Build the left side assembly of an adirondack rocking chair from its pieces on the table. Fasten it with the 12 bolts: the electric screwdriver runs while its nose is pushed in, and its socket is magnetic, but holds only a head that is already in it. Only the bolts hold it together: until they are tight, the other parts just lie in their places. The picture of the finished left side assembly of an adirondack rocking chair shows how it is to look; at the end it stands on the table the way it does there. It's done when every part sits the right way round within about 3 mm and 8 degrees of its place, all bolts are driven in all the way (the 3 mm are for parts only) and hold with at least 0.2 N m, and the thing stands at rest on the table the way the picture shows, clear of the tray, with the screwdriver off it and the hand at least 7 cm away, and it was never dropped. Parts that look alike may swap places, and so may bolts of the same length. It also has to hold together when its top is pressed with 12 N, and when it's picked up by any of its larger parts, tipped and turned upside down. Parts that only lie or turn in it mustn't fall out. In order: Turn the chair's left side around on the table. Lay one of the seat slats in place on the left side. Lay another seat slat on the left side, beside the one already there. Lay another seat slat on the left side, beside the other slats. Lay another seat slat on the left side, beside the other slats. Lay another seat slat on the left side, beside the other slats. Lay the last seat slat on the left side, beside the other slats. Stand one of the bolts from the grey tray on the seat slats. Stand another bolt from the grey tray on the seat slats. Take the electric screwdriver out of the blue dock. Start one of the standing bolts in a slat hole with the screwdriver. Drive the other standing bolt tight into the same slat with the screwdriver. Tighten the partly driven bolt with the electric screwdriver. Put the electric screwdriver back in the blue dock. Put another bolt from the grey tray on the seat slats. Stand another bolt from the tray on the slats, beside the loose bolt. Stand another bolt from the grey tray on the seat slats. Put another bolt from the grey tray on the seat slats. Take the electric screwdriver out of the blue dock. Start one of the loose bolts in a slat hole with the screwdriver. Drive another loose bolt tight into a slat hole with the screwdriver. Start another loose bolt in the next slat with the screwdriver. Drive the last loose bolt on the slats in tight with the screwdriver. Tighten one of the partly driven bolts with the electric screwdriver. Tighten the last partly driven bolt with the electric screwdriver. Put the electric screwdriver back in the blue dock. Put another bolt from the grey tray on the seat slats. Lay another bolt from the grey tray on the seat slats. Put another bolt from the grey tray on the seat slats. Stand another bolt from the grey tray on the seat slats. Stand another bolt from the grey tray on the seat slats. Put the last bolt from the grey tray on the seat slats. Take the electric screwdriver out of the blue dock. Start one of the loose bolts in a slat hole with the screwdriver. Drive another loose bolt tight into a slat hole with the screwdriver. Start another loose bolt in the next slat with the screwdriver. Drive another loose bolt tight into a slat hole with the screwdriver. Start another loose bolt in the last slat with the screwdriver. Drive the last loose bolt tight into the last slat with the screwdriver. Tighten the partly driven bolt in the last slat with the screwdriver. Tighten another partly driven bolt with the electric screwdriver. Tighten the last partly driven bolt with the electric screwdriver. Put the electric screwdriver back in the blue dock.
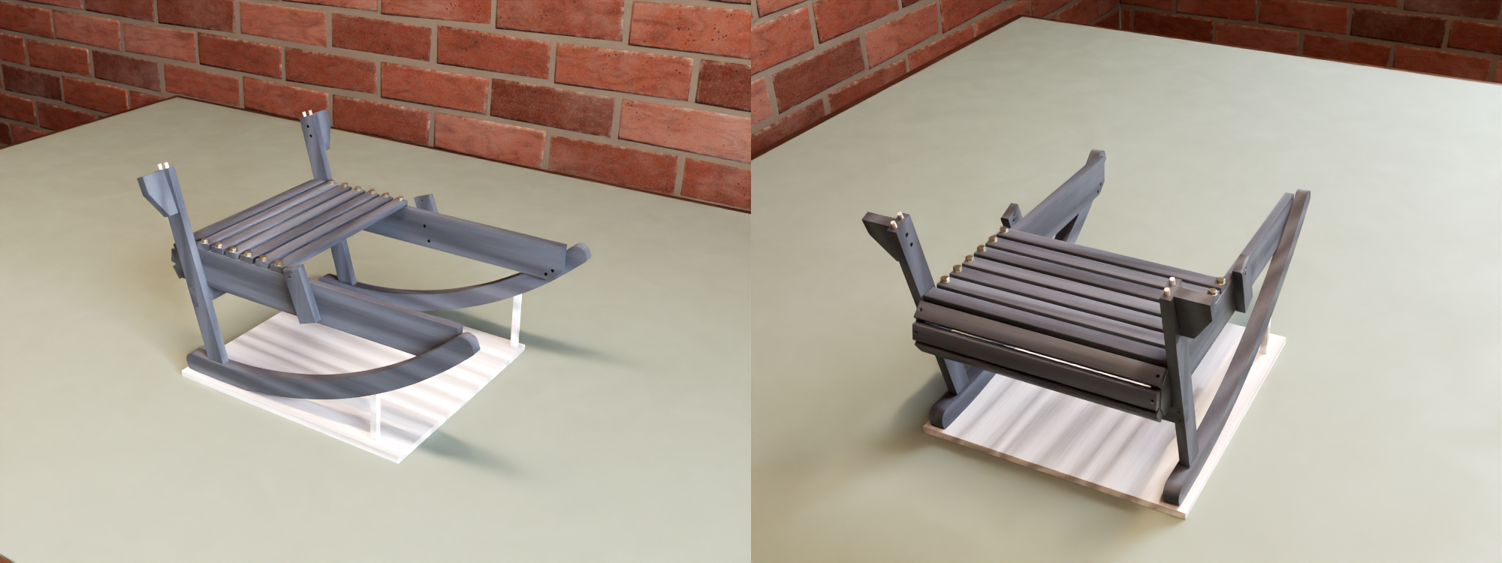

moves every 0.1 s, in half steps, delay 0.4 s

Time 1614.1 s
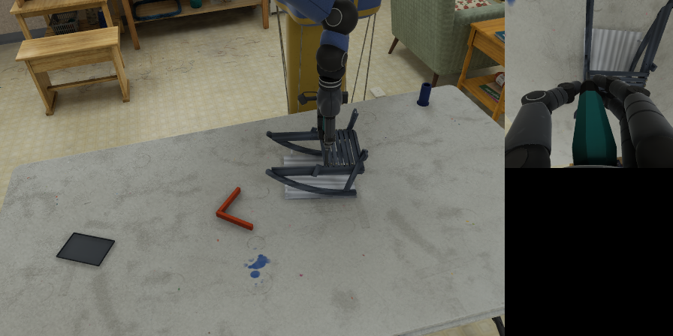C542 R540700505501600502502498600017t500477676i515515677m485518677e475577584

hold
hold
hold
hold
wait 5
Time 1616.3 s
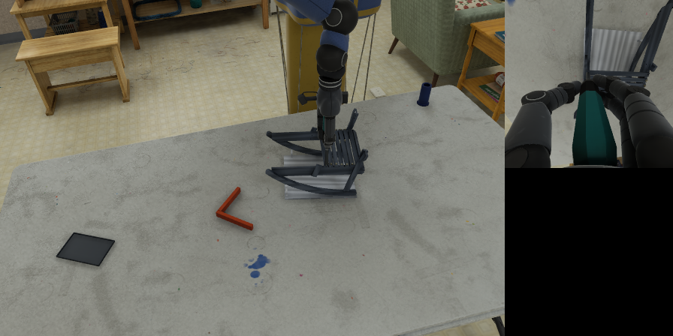C542 R540700505501600502502498600017t500477676i515515677m485518677e475577584

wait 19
R503502503
R500504503
R500504503
hold
R502502504
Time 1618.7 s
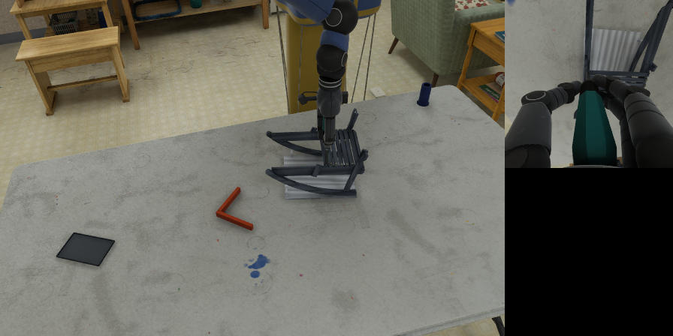C542 R540700505501600502502498600017t500477676i515515677m485518677e475577584

hold
hold
hold
R500502503
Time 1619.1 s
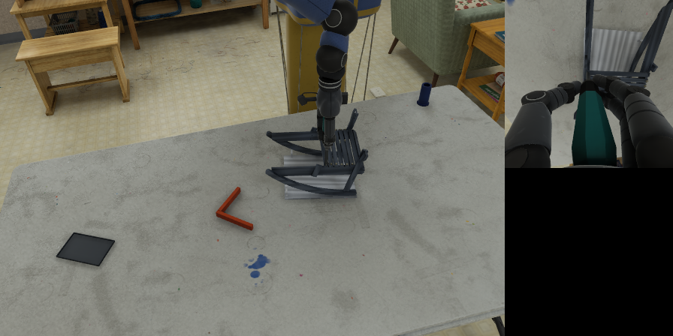C542 R540701505501600502502498600017t500477676i515515677m485518677e475577584

hold
hold
hold
hold
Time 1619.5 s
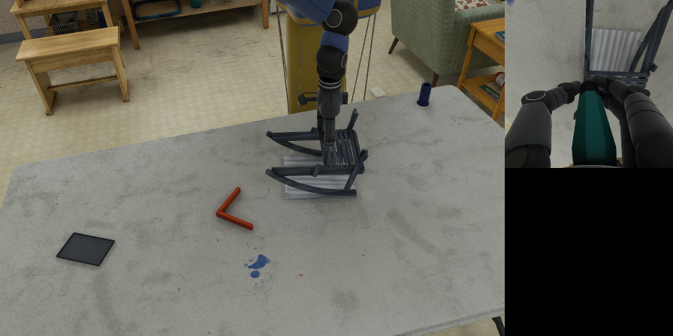C542 R540701505501600502502498600017t500477676i515515677m485518677e475577584

R501502501
hold
R502502504
hold
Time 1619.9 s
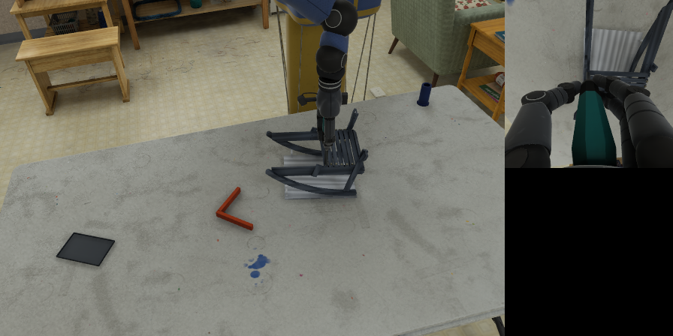C542 R540701505501600502502498600017t500477676i515515677m485518677e475577584

Rt500521492
hold
hold
hold
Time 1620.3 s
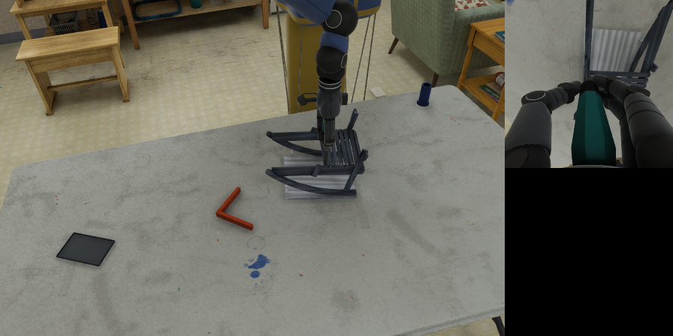C542 R540701505501600502502498600017t500477676i515515677m485518677e475578584

hold
hold
hold
hold
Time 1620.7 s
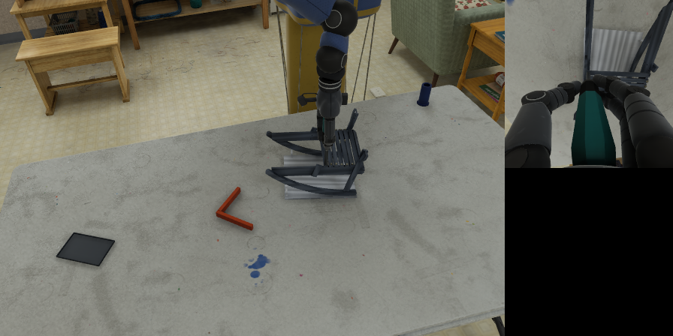C542 R540701505501600502502498600017t500477676i515515677m485518677e475578584

hold
hold
hold
Ri500485494
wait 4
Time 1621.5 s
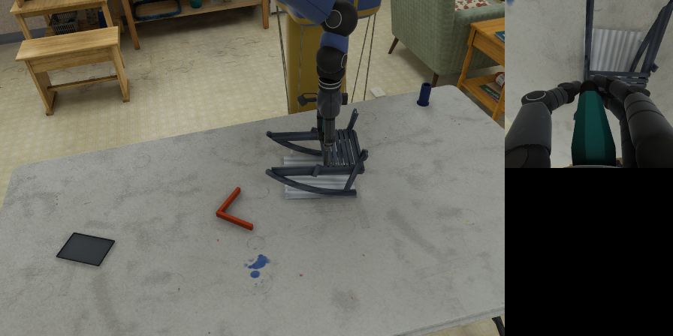C542 R540701505501600502502498600017t500477676i515515677m485518677e475578584

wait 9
R502498504
R500496506497500500500
R501498520484500499500
R501500537469500501500e420518521
R501500545462500500500
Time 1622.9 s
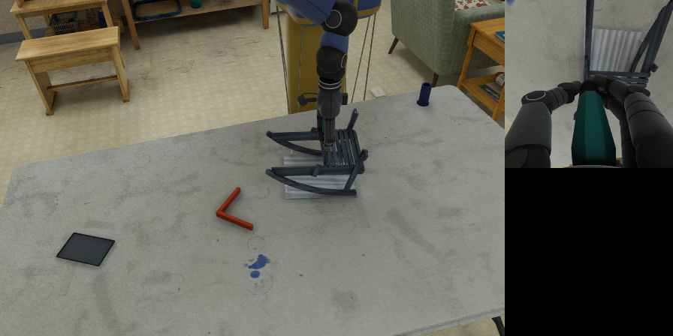C542 R540701505501600502502498600017t500477676i515515677m485518677e475578584

R501504542460500498500
R503508541462500500500
R503510541462500500500
R503512541462500500500e454528517
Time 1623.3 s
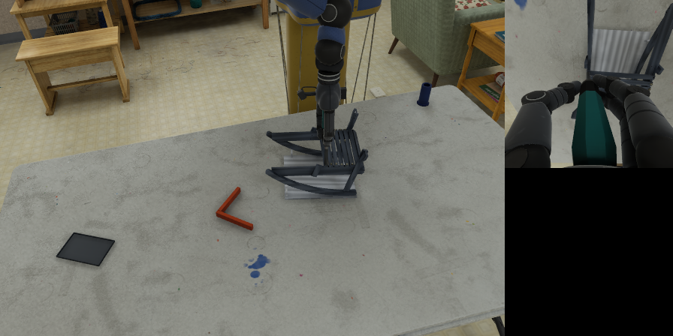C542 R540701509500599486502514599017t500477676i515515677m485518677e465578587

R501512540463500498500e454550511
R501504525476500499500
R502494510
R504490501i500484493
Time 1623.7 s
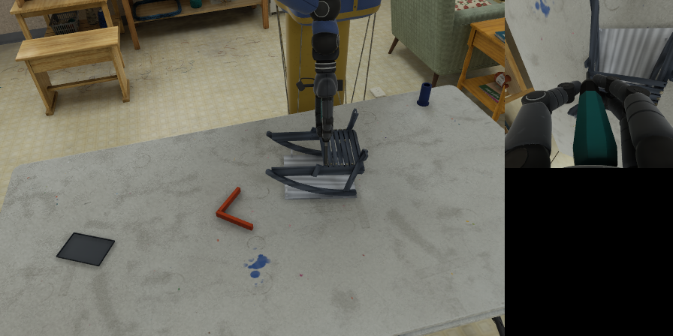C542 R540703516500591458502542591017t500477676i515515677m485518677e452580592

R504490501
R503490503
hold
hold
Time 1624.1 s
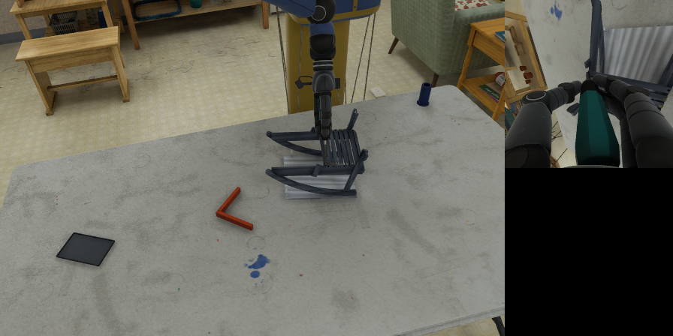C542 R540704520500584445502555584017t500477676i515516678m485519677e447585594

hold
hold
hold
hold
hold
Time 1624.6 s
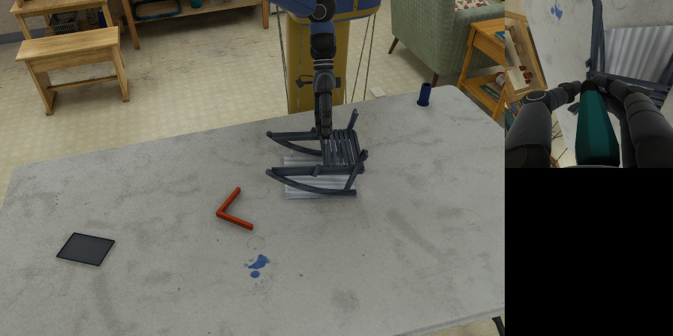C542 R540703520500584446502554584017t500477676i515516678m485519677e446585594

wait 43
R502494504
R503490506
R506486508504500501500
R510482512508500500500
R517478516514500500500
R522476521518500501500
R530474523524500501500
R536474526531500502500
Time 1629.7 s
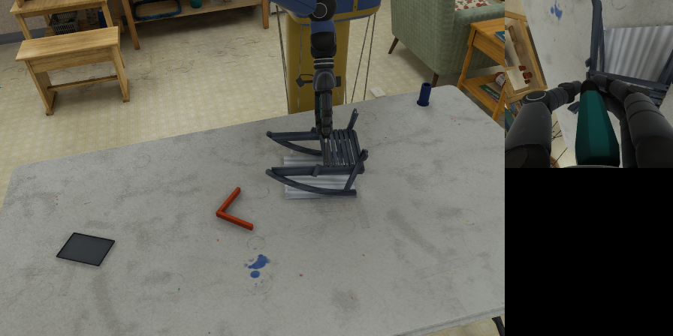C542 R541703520500584446502554584017t500477676i515516678m485519677e447584594

R538476527535500500500
R542478529535500500500
R539480529535500500500
R538480527534500502500
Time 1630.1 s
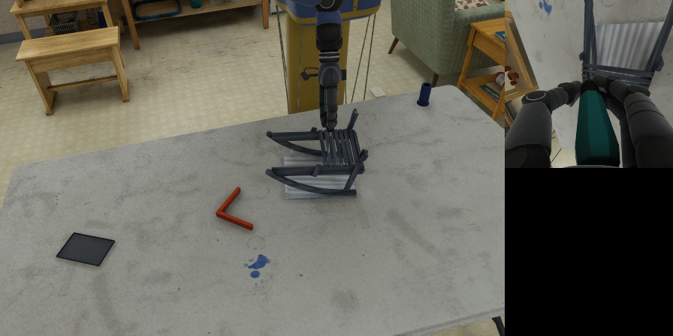C542 R545698524500591458502542591017t500477676i515516678m485519677e451581593

R532484522528500502500e548496482
R527488518521500501500e545486487
R517490514516500501500e535480495
R512490511511500500500e524482498
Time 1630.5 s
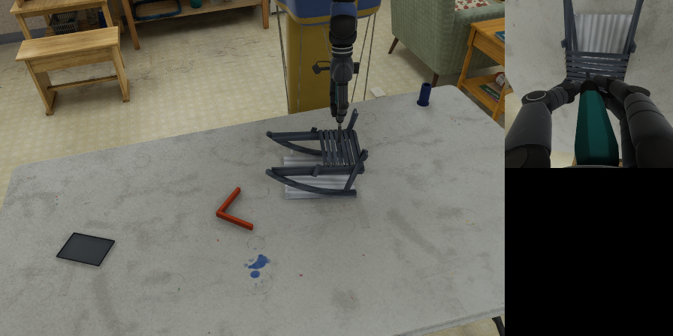C542 R553695529500598479502521598017t500477676i515516678m485519677e460578589

hold
hold
hold
hold
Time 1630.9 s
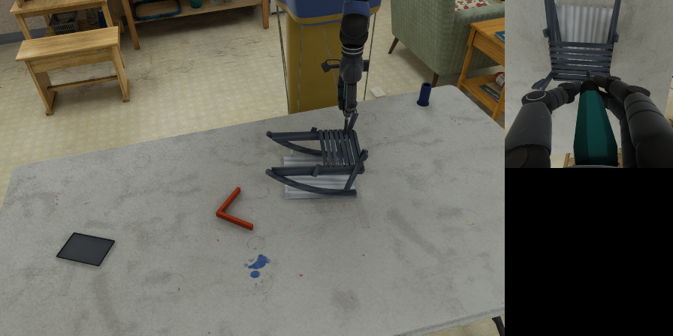C542 R559693534500600498502502600017t500477676i515516677m485519677e470575586

hold
hold
hold
hold
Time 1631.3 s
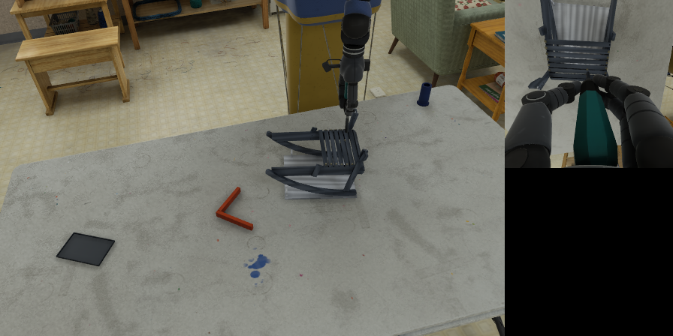C542 R560693534500600502502498600017t500477676i515516677m485519677e471573586

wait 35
R501500501
R501506501
R500512503
R499518504
R497520503
R499518501
R500512503
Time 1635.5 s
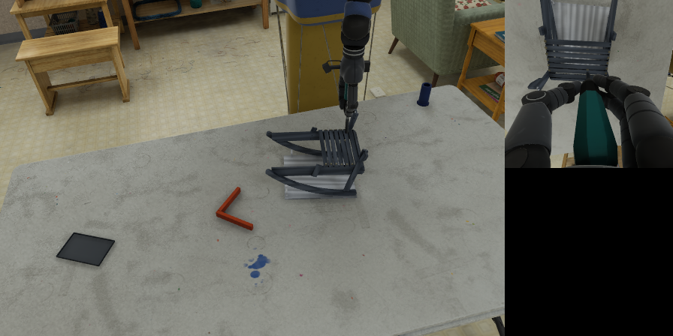C542 R560694534500600502502498600017t500477676i515516677m485519677e471574586

R502506504i500483493
R503502503
R501502501
R500504503
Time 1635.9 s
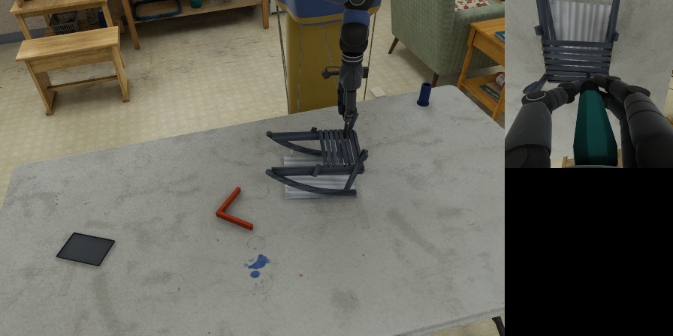C542 R559699534500600502502498600017t500477676i515516677m485519677e471577585

R500506503
hold
R501504501
hold
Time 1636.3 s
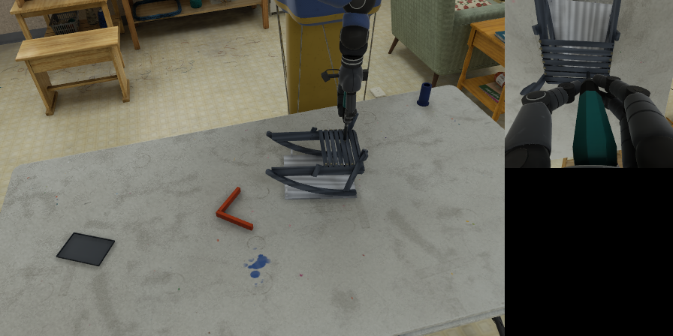C542 R559701534500600502502498600017t500477676i515516677m485519677e471578585

R502502504
hold
Rm500484494
hold
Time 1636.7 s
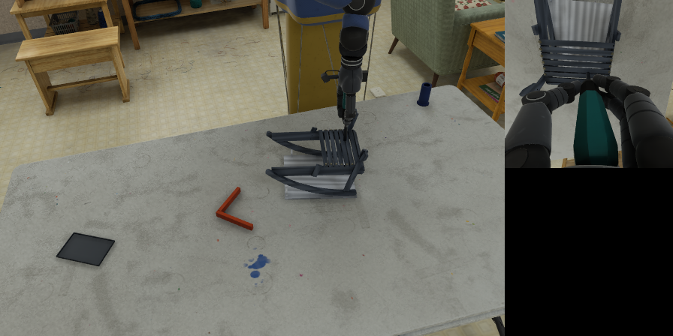C542 R559702534500600502502498600017t500477676i515516677m485519677e471579585

hold
hold
hold
hold
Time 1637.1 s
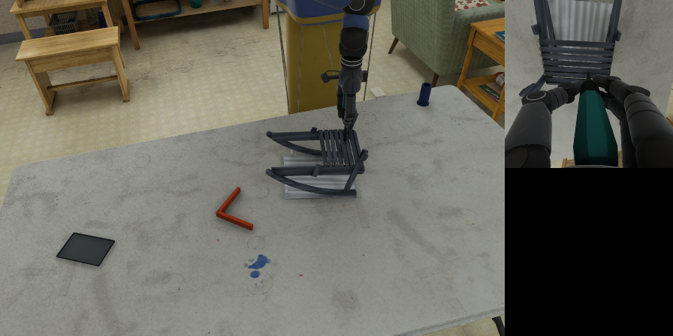C542 R559702534500600502502498600017t500477676i515516677m485519677e471579585

hold
hold
hold
hold
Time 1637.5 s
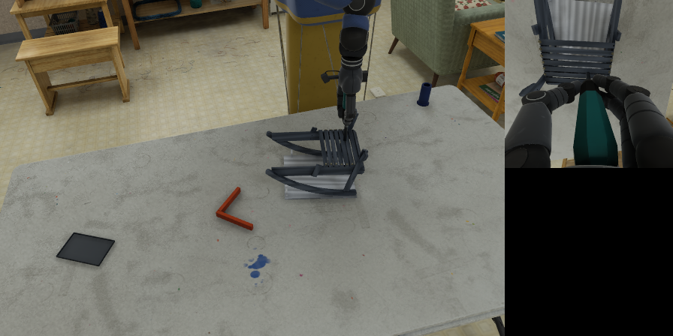C542 R559702534500600502502498600017t500477676i515516677m485519677e471579585

hold
hold
R502500504
R502498504
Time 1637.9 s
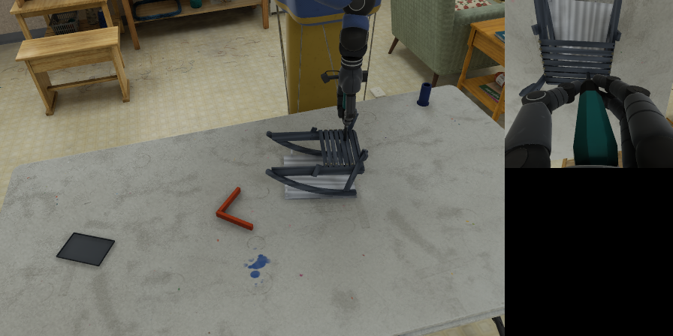C542 R559702534500600502502498600017t500477676i515516677m485519677e471579585

R502496504
R502494504
R502488504e504494501
R502482504
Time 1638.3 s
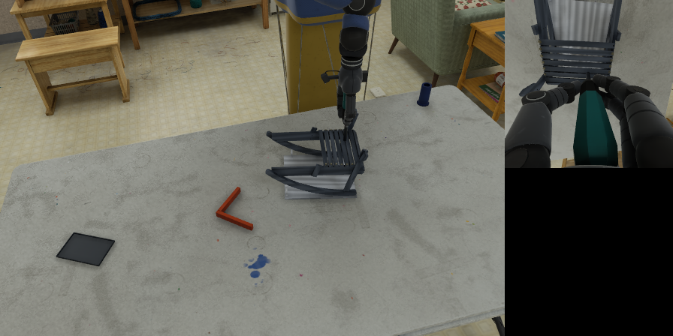C542 R559702534500600502502498600017t500477676i515516677m485519677e471579585

R502476504t500521491
R500476503
R497476506
R492476512
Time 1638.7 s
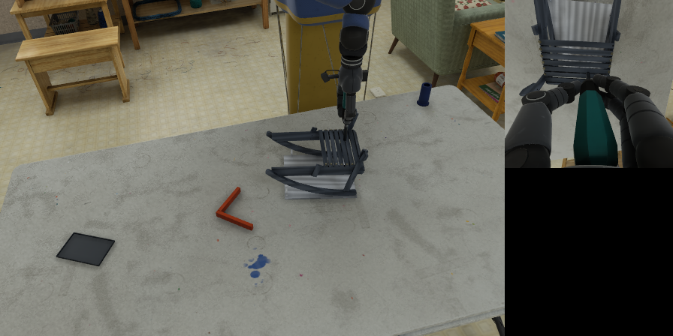C542 R559701534500600502502498600017t500477676i515516677m485519677e471578585

R479478522
R468482531
R456486541
R449490548e444498524
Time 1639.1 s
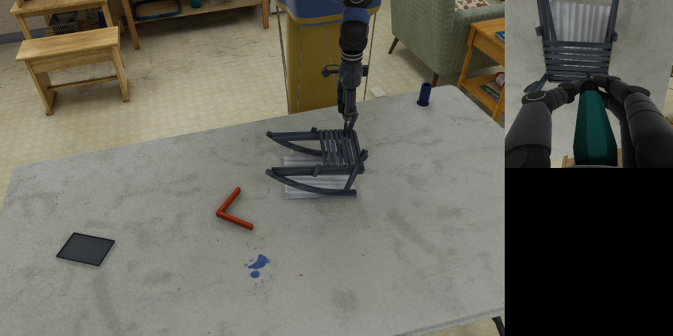C542 R559697534500600502502498600017t500477676i515516677m485519677e470575586

R450492547
R457492539
R470494529
R484494517
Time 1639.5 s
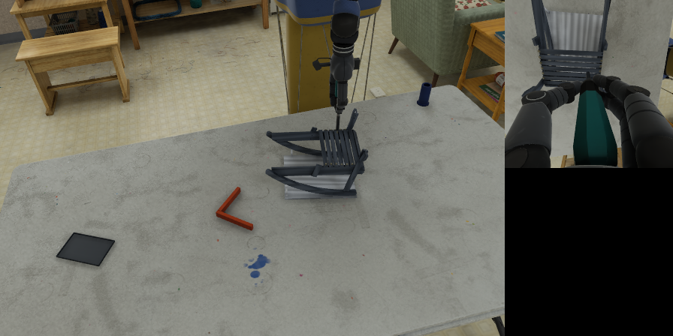C542 R552694541500600502502498600017t500477676i515516677m485519677e462574590

R495496509
R499496504
hold
hold
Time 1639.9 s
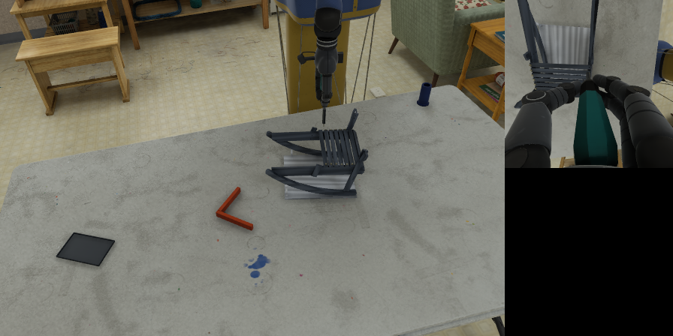C542 R543693548501600501502499600017t500477676i515516677m485519677e451574595

hold
hold
hold
hold
hold
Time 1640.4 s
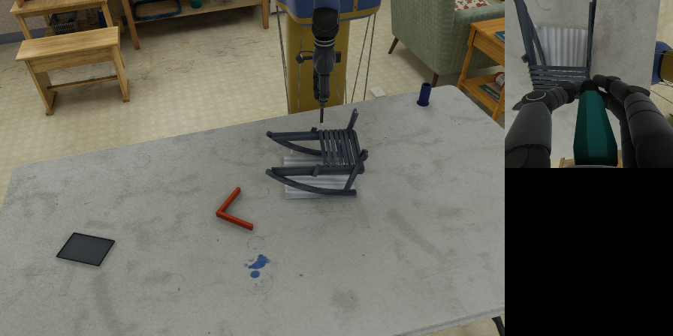C542 R541693550500600502502498600017t500477676i515516677m485519677e450574596

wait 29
R501496501
R501500501
R500508503
R497514503
R497512503
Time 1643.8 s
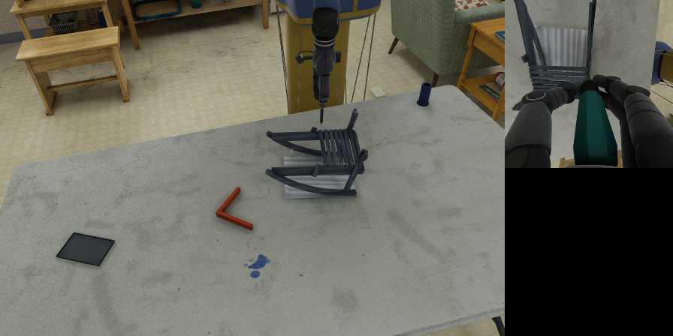C542 R541693550500600502502498600017t500477676i515516677m485519677e450574596

R500508503
R503504503
R503500503
R503498503
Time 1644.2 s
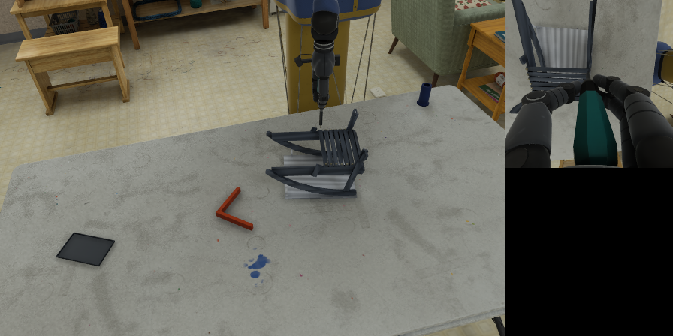C542 R540696550500600502502498600017t500477676i515516677m485519677e450575595

hold
hold
hold
hold
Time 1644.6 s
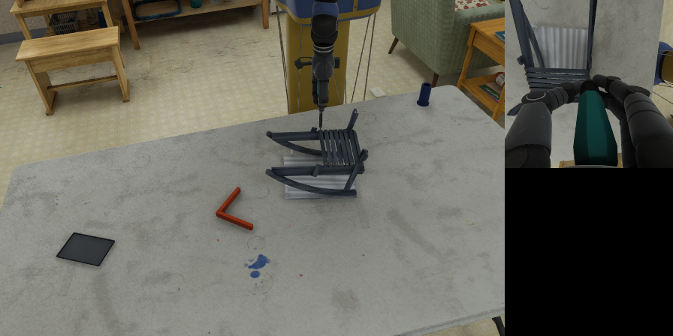C542 R540698550500600502502498600017t500477676i515516677m485519677e450577595

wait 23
R501494501
R501492501
hold
Re503496500
R502496504
